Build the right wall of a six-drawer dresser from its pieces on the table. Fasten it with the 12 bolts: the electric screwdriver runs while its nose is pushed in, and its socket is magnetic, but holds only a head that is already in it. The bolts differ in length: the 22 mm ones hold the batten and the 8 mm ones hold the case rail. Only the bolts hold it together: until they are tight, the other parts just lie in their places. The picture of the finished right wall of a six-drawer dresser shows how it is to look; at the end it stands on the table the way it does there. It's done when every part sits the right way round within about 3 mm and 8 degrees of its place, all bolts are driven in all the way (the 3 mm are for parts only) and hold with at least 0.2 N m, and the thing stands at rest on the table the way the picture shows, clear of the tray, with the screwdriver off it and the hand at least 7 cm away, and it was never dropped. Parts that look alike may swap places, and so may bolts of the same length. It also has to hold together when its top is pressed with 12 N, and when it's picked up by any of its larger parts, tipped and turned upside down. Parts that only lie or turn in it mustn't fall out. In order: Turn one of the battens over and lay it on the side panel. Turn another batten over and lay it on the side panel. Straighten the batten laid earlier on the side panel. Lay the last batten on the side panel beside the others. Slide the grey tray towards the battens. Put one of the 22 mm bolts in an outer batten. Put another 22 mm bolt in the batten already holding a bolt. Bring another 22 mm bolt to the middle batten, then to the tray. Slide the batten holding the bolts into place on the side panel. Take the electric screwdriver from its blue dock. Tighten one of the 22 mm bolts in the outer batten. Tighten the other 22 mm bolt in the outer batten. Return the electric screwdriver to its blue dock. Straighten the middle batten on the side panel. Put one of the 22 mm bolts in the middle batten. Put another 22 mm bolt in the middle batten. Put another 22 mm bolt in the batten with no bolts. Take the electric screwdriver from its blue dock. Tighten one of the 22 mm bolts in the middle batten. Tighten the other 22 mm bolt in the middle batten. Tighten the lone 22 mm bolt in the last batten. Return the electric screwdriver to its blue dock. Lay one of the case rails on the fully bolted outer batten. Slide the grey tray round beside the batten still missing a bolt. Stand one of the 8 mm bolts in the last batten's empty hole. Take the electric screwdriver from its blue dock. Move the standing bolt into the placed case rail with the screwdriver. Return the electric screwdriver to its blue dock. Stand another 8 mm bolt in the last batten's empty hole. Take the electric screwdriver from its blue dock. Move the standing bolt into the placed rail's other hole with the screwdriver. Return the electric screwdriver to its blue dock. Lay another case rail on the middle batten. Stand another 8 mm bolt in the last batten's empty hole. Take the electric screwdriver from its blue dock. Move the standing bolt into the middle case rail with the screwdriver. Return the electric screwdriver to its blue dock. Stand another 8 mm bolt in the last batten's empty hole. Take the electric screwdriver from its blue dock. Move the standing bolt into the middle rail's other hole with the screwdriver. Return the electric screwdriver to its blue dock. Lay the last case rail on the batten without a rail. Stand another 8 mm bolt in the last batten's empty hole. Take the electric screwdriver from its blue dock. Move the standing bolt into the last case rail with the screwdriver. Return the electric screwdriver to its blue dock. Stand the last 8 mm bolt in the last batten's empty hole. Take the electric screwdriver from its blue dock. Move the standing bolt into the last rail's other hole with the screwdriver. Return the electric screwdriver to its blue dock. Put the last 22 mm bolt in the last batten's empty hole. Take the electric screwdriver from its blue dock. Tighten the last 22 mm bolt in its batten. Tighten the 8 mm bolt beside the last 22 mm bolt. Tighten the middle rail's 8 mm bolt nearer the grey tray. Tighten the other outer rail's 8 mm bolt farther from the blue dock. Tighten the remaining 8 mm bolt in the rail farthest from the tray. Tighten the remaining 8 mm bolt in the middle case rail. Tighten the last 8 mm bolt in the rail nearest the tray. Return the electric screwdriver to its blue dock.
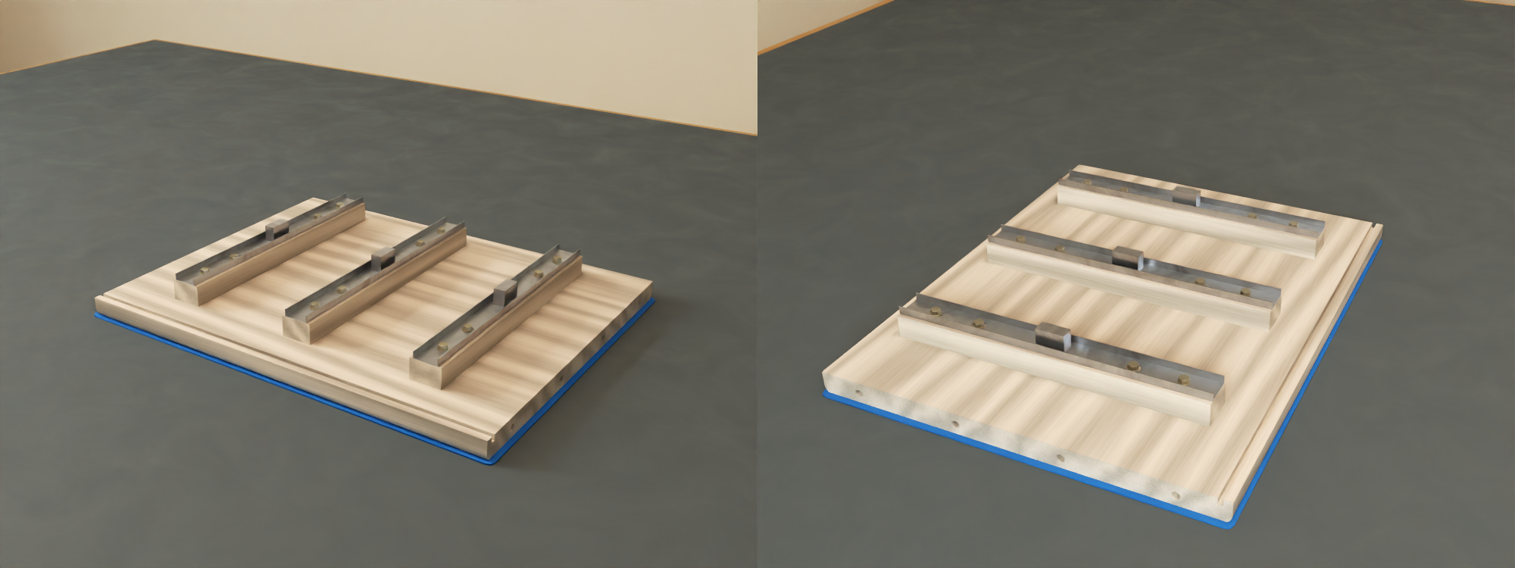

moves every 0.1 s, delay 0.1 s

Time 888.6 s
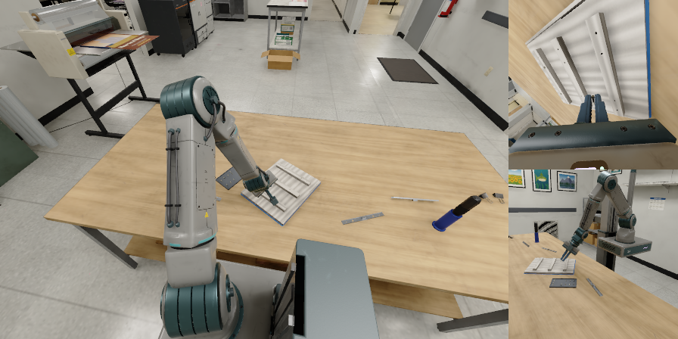C546 R515680394528579555438559448006e461556348 E420547

R515494493495475471500
R514494494494476470500
R514495494493477470500
R513495495492478469500
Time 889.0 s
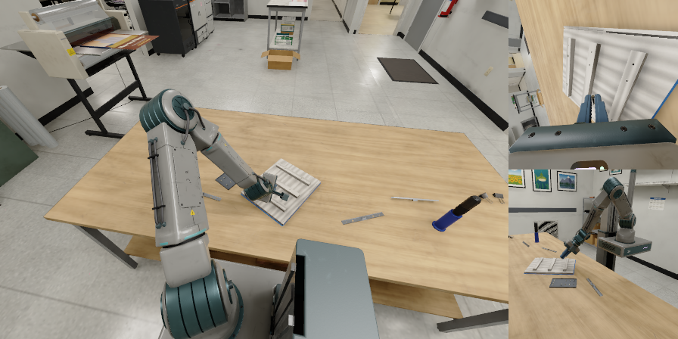C546 R521678392537571560480569431006e448565351 E420547

R512495494491479469500
R511495494490481468500
R511495493490482468500
R510496493489484467500
